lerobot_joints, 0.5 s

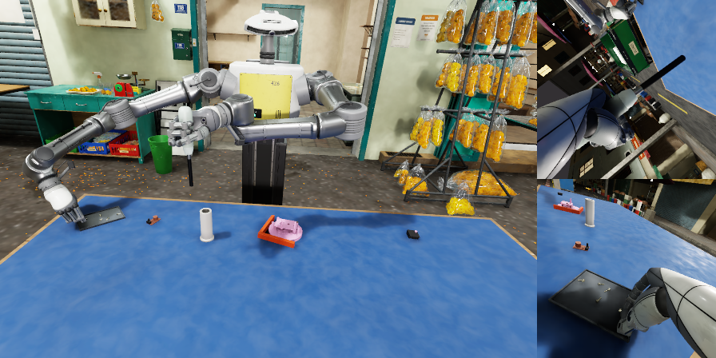R joints 27 69 -31 53 118 -75 -64, 516 -627 8, -23 21 -95, 74 67 -3, 0, tips 19 45 122, 20 57 123, 7 48 68, -11 46 60. L joints 80 25 -77 96 -2 -44 -5, 729 -181 398, 99 -9 -6, 9 99 14, 0, tips 19 -51 133, 17 -65 134, 7 -43 81, -10 -38 75. Torso joints 715. Base. Camera 1391 39 628, -90 -1 -43, -3 100 5
{"right_j1.pos": 27.1, "right_j2.pos": 68.7, "right_j3.pos": -31.1, "right_j4.pos": 52.7, "right_j5.pos": 118.3, "right_j6.pos": -75.0, "right_j7.pos": -64.0, "right_grip.pos": 0, "right_thumb_x.pos": 18.7, "right_thumb_y.pos": 44.7, "right_thumb_z.pos": 121.9, "right_index_x.pos": 20.1, "right_index_y.pos": 56.6, "right_index_z.pos": 122.9, "right_middle_x.pos": 7.4, "right_middle_y.pos": 48.2, "right_middle_z.pos": 67.8, "right_ring_x.pos": -10.6, "right_ring_y.pos": 46.1, "right_ring_z.pos": 60.4, "left_j1.pos": 80.2, "left_j2.pos": 25.5, "left_j3.pos": -77.2, "left_j4.pos": 96.2, "left_j5.pos": -2.0, "left_j6.pos": -43.7, "left_j7.pos": -4.6, "left_grip.pos": 0, "left_thumb_x.pos": 18.8, "left_thumb_y.pos": -51.4, "left_thumb_z.pos": 132.7, "left_index_x.pos": 17.4, "left_index_y.pos": -65.0, "left_index_z.pos": 133.9, "left_middle_x.pos": 6.6, "left_middle_y.pos": -42.8, "left_middle_z.pos": 80.9, "left_ring_x.pos": -10.3, "left_ring_y.pos": -38.0, "left_ring_z.pos": 75.3, "t1.pos": 714.5, "forward.pos": 0.0, "left.pos": 0.0, "turn_left.pos": 0.0}

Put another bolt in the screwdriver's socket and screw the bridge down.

{"right_j1.pos": 27.1, "right_j2.pos": 68.7, "right_j3.pos": -31.1, "right_j4.pos": 52.8, "right_j5.pos": 118.4, "right_j6.pos": -75.0, "right_j7.pos": -64.0, "right_grip.pos": 0, "right_thumb_x.pos": 18.7, "right_thumb_y.pos": 49.6, "right_thumb_z.pos": 119.8, "right_index_x.pos": 20.6, "right_index_y.pos": 53.1, "right_index_z.pos": 121.2, "right_middle_x.pos": 7.4, "right_middle_y.pos": 48.2, "right_middle_z.pos": 68.1, "right_ring_x.pos": -10.6, "right_ring_y.pos": 45.8, "right_ring_z.pos": 60.4, "left_j1.pos": 80.4, "left_j2.pos": 25.6, "left_j3.pos": -77.2, "left_j4.pos": 96.3, "left_j5.pos": -1.6, "left_j6.pos": -43.8, "left_j7.pos": -4.6, "left_grip.pos": 0, "left_thumb_x.pos": 18.8, "left_thumb_y.pos": -53.6, "left_thumb_z.pos": 131.8, "left_index_x.pos": 17.4, "left_index_y.pos": -63.4, "left_index_z.pos": 133.4, "left_middle_x.pos": 6.6, "left_middle_y.pos": -43.9, "left_middle_z.pos": 76.0, "left_ring_x.pos": -10.4, "left_ring_y.pos": -41.7, "left_ring_z.pos": 68.2, "t1.pos": 714.6, "forward.pos": 0.0, "left.pos": 0.0, "turn_left.pos": 0.0}
